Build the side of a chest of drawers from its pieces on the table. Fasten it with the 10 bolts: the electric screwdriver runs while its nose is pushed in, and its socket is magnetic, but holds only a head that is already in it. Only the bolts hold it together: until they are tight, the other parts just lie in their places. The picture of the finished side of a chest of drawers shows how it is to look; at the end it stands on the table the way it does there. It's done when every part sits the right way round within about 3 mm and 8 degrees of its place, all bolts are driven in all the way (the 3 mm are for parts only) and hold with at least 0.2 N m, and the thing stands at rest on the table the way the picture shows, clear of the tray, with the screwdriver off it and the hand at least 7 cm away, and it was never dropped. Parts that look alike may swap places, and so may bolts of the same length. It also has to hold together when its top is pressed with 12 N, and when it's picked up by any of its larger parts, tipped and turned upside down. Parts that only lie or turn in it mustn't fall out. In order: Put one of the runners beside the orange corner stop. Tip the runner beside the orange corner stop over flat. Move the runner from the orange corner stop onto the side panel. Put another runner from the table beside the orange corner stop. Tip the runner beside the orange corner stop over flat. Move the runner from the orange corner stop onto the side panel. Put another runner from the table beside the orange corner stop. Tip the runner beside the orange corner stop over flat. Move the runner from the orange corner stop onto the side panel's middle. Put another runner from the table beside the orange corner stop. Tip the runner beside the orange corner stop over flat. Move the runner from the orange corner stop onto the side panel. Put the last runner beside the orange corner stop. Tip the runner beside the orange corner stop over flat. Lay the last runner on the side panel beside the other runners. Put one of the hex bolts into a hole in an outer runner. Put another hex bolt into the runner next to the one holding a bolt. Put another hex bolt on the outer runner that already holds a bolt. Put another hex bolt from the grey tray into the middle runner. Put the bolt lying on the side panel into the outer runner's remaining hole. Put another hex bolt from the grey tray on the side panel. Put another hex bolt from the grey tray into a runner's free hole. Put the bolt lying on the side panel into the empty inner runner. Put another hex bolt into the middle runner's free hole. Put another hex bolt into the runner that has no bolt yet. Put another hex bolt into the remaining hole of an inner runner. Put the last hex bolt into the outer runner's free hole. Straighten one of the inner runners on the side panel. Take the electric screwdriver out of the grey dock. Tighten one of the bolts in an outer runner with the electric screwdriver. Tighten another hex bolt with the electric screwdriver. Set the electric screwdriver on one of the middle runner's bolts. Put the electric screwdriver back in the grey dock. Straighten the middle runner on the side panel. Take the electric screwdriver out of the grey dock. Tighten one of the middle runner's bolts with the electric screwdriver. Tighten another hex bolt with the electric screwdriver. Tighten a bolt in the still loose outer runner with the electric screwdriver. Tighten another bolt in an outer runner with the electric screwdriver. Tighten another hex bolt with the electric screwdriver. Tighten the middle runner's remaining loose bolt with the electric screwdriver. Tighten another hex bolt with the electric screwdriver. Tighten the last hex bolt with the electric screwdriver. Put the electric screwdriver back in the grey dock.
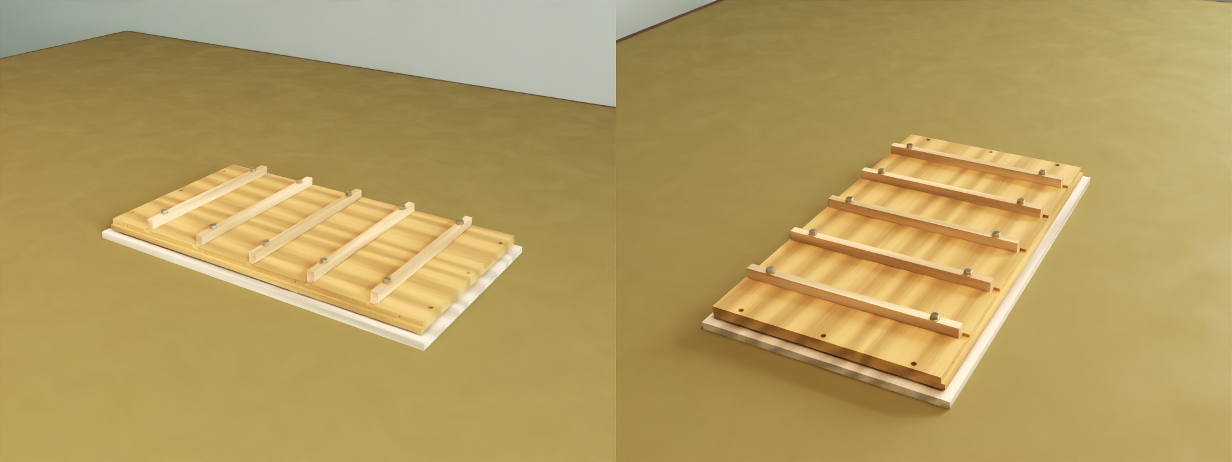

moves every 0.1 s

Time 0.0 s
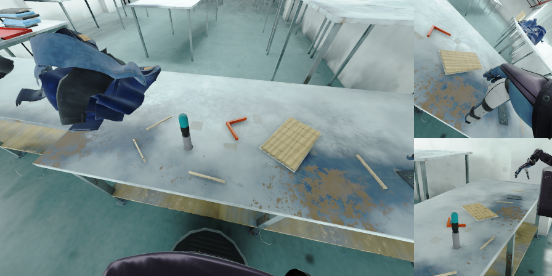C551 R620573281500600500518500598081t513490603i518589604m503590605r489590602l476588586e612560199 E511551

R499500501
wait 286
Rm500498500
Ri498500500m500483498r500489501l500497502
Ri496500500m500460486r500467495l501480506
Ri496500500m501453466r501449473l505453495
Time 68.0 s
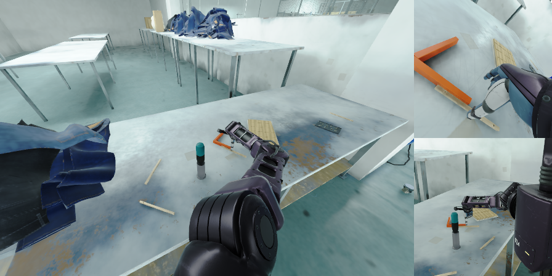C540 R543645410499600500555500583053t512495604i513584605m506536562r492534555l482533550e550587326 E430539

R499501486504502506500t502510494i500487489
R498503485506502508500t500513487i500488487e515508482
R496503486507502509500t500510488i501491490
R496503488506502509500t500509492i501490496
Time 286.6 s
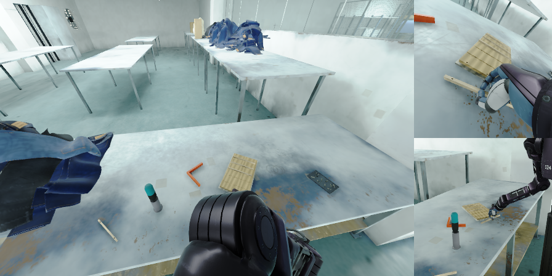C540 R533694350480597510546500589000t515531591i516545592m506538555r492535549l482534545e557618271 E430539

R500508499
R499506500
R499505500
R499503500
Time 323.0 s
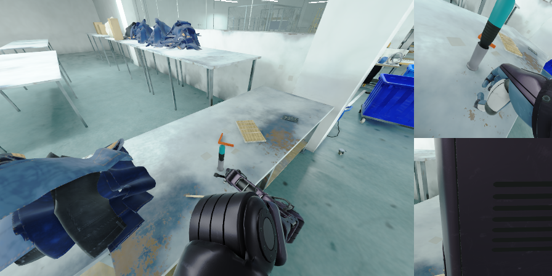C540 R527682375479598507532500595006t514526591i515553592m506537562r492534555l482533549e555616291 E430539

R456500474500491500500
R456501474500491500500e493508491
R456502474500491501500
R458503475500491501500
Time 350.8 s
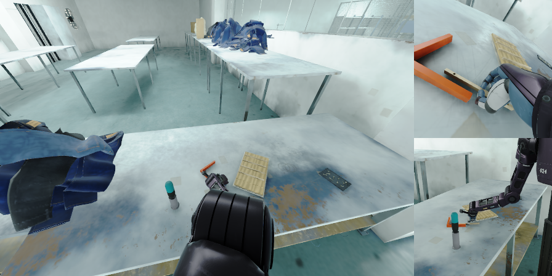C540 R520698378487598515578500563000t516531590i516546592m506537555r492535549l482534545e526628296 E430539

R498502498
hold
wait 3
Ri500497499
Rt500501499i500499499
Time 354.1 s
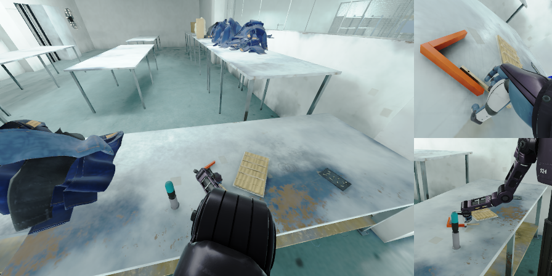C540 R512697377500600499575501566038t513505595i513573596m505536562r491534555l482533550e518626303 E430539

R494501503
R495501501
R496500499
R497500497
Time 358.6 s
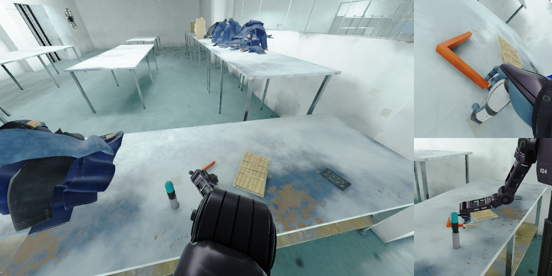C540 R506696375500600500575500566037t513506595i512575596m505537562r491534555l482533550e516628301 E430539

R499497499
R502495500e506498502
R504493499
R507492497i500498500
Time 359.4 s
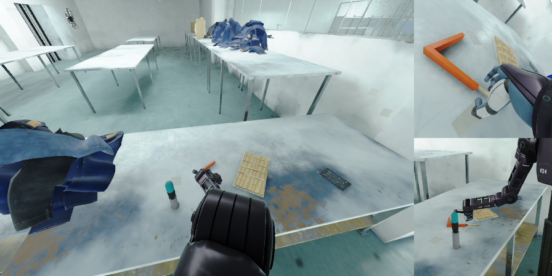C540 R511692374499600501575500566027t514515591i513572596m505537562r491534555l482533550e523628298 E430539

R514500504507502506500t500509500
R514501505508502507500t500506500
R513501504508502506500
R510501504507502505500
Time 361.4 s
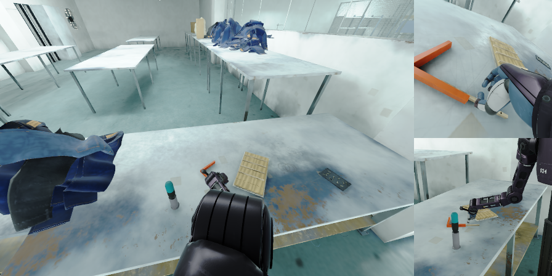C540 R519693377486598517578500563005t515527591i515553592m505536562r491534554l482533548e529628294 E430539

R494509495r500500501l500500502
R494511495502501498500
R495510496l500500501
R497508497
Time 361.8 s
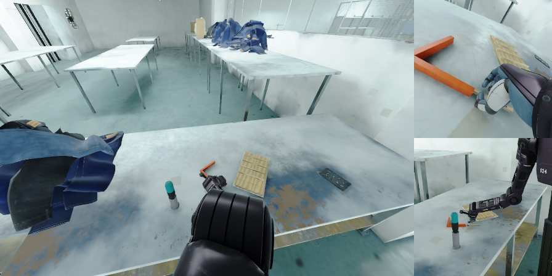C540 R517697376488597519579497562005t514527591i515553592m505536562r491534555l482533550e525629293 E430539

R498506498
R499505499
hold
hold
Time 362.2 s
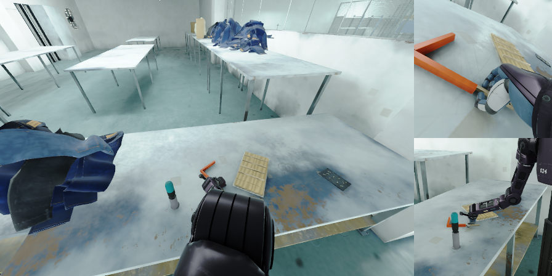C540 R517700375488597519579497562005t514527590i515553592m505536562r491534555l482533550e524629294 E430539

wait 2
Rt500499500
hold
R500498499
R500497499
R500497499
hold
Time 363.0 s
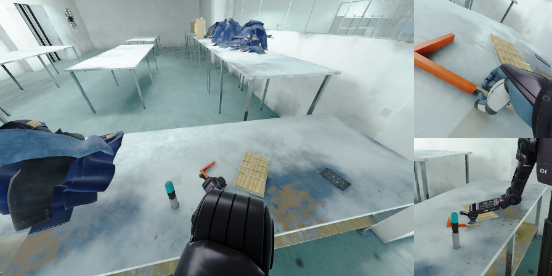C540 R517699375488597519579497562006t514526590i515553592m505536562r491534555l482533550e525629293 E430539

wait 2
Rt500505500i500495500
hold
Ri500495500
Rt500503500i500495500
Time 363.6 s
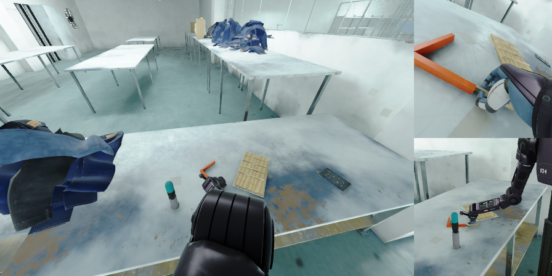C540 R517699375488597519579497562000t514530590i515548592m505536562r491534555l482533550e525629293 E430539

Ri501495500
Rt500499499i500499499
Rt501502497i501497497m500500498r500500498l500500498
Rm500500497
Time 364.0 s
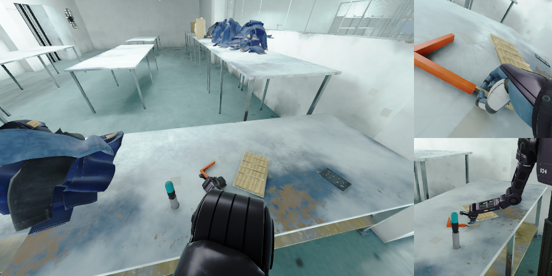C540 R517699375488597519579497562000t514530590i516546592m505536562r491534555l482533550e525629293 E430539

Rt501504498i501496498r500500497l501500498
Rt500504499i500497499m500500497l501500498
Rr500500498
Rm500500497r500500498l500500498
hold
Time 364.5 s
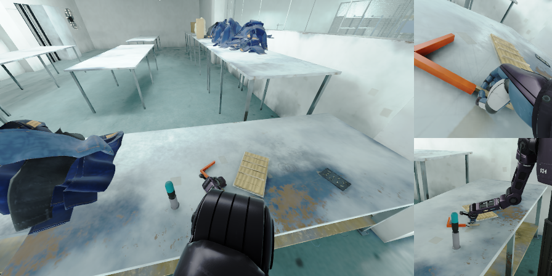C540 R517699375488597519579497562000t514531590i516546591m506537557r492533551l483533546e525629293 E430539

Rm500500498r500501498l500501499
Rm500501498l500501499
hold
Rr500501499l500501499
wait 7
R500497500
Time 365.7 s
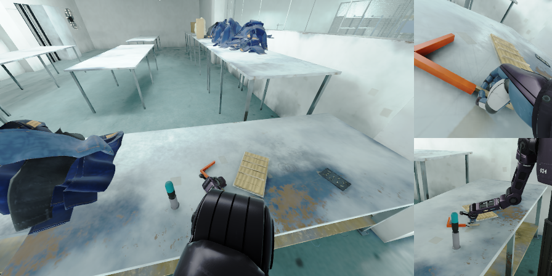C540 R517699375488597519579497562000t514531590i516546591m506538555r492535549l482534544e525629293 E430539

R500494500
R500489501
R500483501t501503499
R500477500
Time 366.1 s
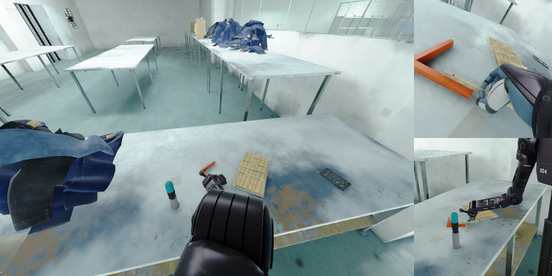C540 R517693376488597519579497562000t514531590i516546591m506538555r492535549l482534544e526629292 E430539

R500473499e513497497
R500473499
R500477500
R499485500
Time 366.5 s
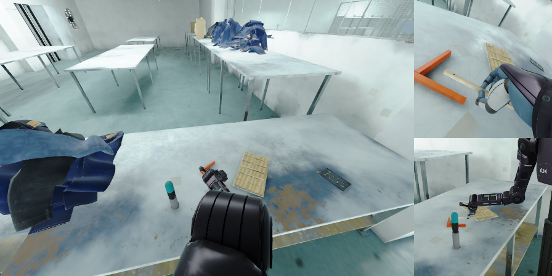C540 R517683376488597519579497562000t515531590i516546591m506538555r492535549l482534544e531629291 E430539

R499493500
hold
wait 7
Rt501504498
hold
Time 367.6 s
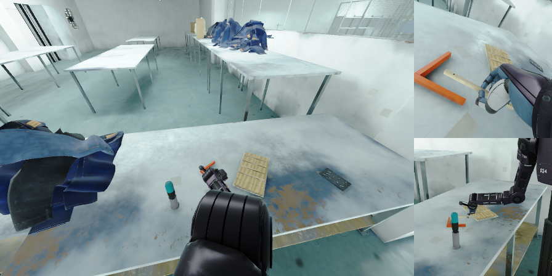C540 R517683376488597519579497562000t515531590i516546591m506538555r492535549l482534544e531628291 E430539

hold
hold
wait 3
R505499499500498500500
R514498499499496500500
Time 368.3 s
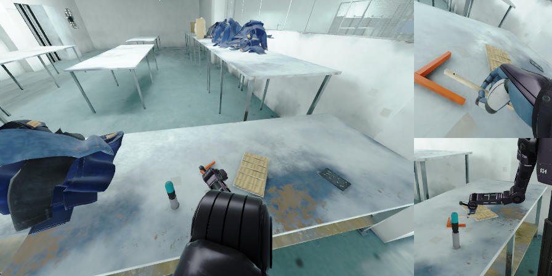C540 R517683376488597519578497562000t515531590i516546591m506538555r492535549l482534544e532628291 E430539

R526498498498495501500
R535499496498494502500
R542500494497492502500
R544500494496491502500
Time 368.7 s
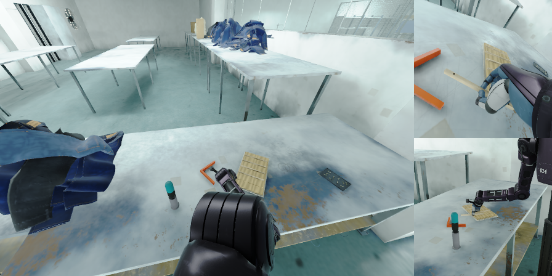C540 R531683374485598514572501569000t515531590i516546591m506538555r492535549l482534544e543624288 E430539

R546500495496490502500e538478499
R548501496497490502500
R546502495497490502500
R541503494497491501500
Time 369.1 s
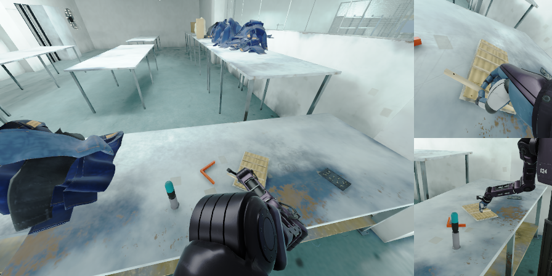C540 R549683373481598507562506578000t515531590i516546591m506538555r492535549l482534544e557615288 E430539

R533504495497493501500
R525506497498495501500
R517507498499497500500
R509507498
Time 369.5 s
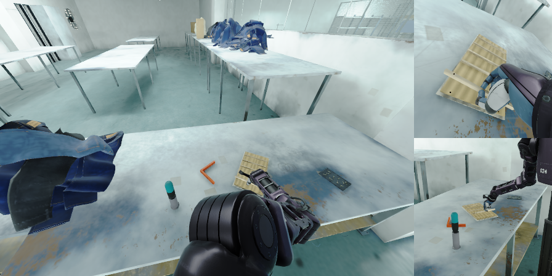C540 R562686371478598502554510583000t515531590i516546591m506538555r492535549l482534544e562609290 E430539

R503505498
R500502498500500500500
R499500499
hold
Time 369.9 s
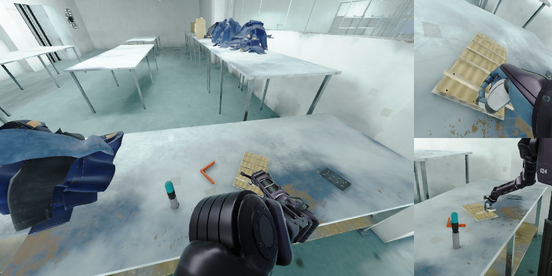C540 R564687371479598502554510584000t515531590i516546591m506538555r492535549l482534544e562609291 E430539

Rt500503499
hold
hold
hold
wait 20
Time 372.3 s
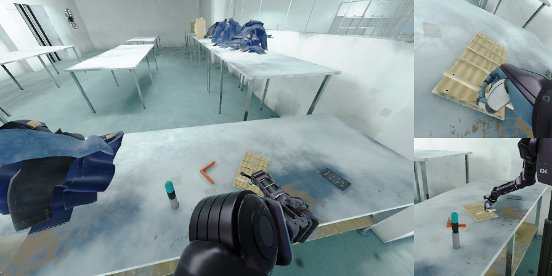C540 R563687371479598502554510584000t515531590i516546591m506538555r492535549l482534544e562609291 E430539

R499501499
R498506500500500498500
R497510501499501497500
R497511500
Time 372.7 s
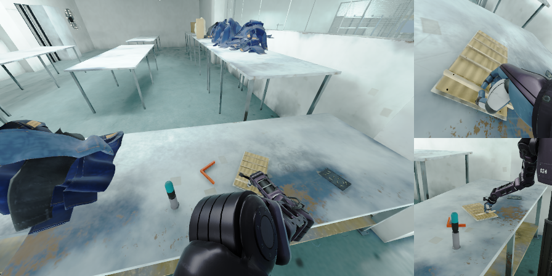C540 R563690371481598501555510583000t515531590i516546591m506538555r492535549l482534544e560611292 E430539

R498510500500501498500
R499508500t501504498
R500505501
R501503503
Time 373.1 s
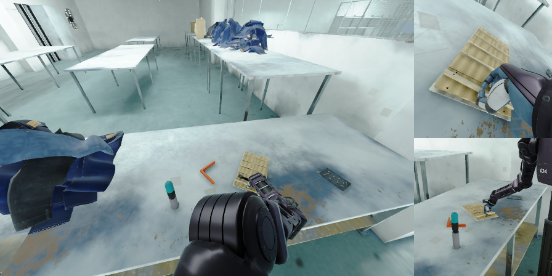C540 R563694372482598501555509583000t515531590i516546592m506538555r492535549l482534544e557613293 E430539

R502501505
R502500504
R501500503
R501499504
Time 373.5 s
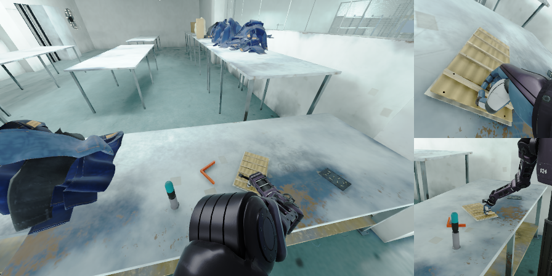C540 R565694374482598501555509583000t515531590i516546592m506538555r492535549l482534544e556612296 E430539

R501499504
R501500504500499500500
R500501503
R500500502
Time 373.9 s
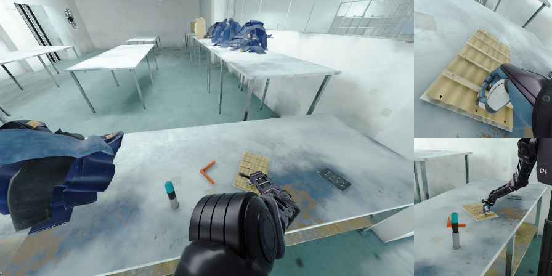C540 R565695375482598501555509583000t515531590i516546592m506538555r492535549l482534544e555612299 E430539

R500500500500499499500
hold
R499500499
hold
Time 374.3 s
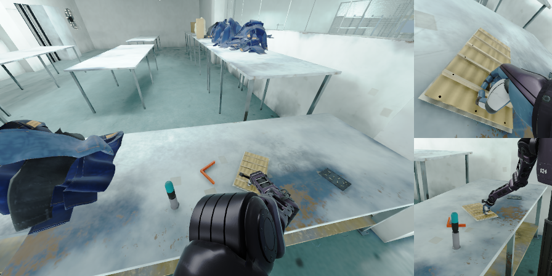C540 R566695376483598501554509584000t515531590i516546592m506538555r492535549l482534544e555612300 E430539

hold
hold
hold
R499499500500499501500t500503499
R499500501500498501500
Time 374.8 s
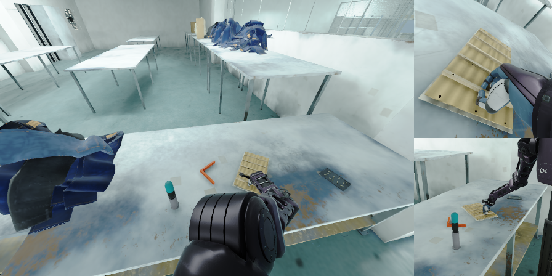C540 R566695376482598501553509584000t515531590i516546592m506538555r492535549l482534544e555611300 E430539

R500500501501497501500
R500499500501497501500
R500499500501497500500
R500499501501497500500t501504498
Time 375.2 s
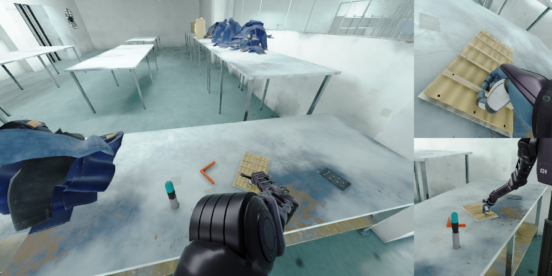C540 R566695376481598501549509587000t514530590i516545591m506538555r492535549l482534544e555610302 E430539

R499499501502497500500
R500499501502497500500
Ri501497499
R499499501
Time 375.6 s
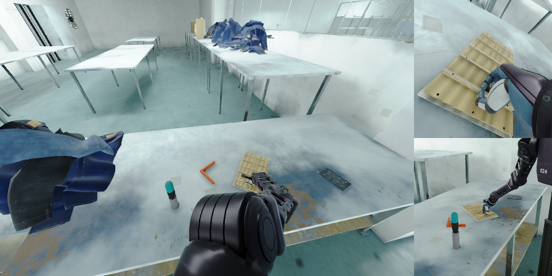C540 R567695377481598502546507588000t515530591i516544591m506538555r492535549l482534544e555610302 E430539

hold
hold
hold
hold
R498499500503500499500
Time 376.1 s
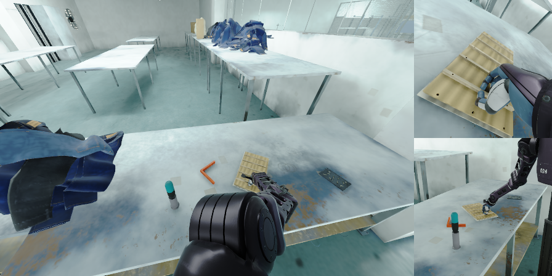C540 R567695377481598502546507588000t515529591i517543591m506538555r492535549l482534544e555610303 E430539

R498499499506500497500
R498499499508500496500i500498499
R498499499508499497500
R498500499508499497500
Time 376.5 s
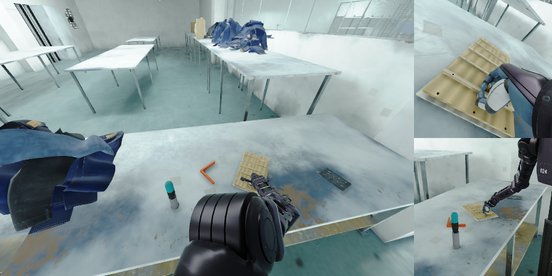C540 R567695377485598513546495589000t515529591i516543591m506538555r492535549l482534544e554613297 E430539

R498500499507500497500
R498500499
hold
hold
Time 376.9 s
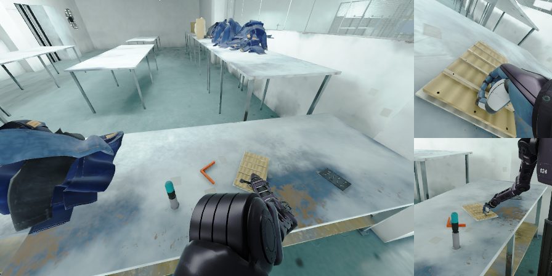C540 R566695377487598518546490588000t515530590i516543591m506538555r492535549l482534544e552616294 E430539

hold
hold
hold
hold
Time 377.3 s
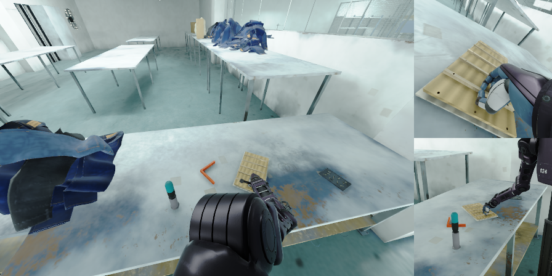C540 R566695377487598518546490588000t515531590i516543591m506538555r492535549l482534544e552616294 E430539

Rt500503499i500499499
Rt500501500i500502500m500500501r500500501l500500501
Rt500498500i500504500
Rt500494501i499507501
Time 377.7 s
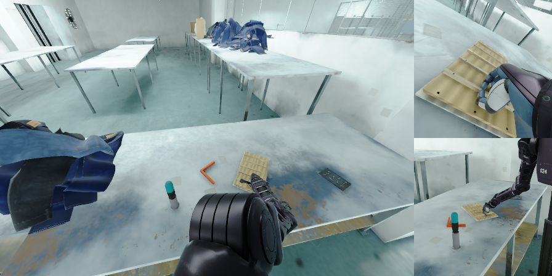C540 R566695377487598518546490588000t515530590i516546591m506538555r492535549l482534545e552616294 E430539

Rt500495500i499506500m500500501r500499501
Rt500498500i499504500m500499502r500499502l500499501
Rm500499502
Rl500499501
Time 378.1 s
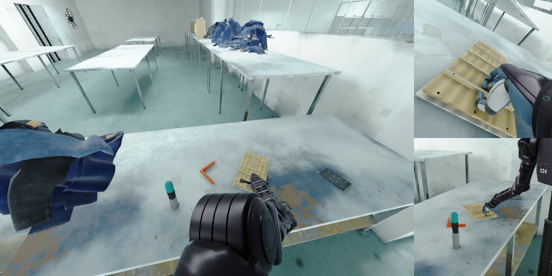C540 R566695377487598518546490588004t515527590i515551591m506537557r492534551l482534546e552616294 E430539

Rm500500501
R499496499
R499491499
R499485499499500501500m500500502r500500501l500500501
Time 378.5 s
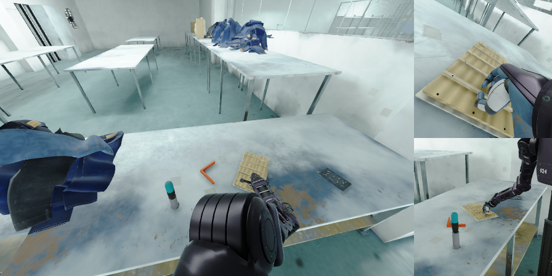C540 R566693377487598517546490588004t515527590i515551591m506537558r492534552l482533547e553616293 E430539

R498480500498500503500i500501501m500500503r500500503l500500502
R499477501496500504500m500500503l500500503
R499478501496500504500t500500501r500500502
R500481501496500504500m500500501r500500501
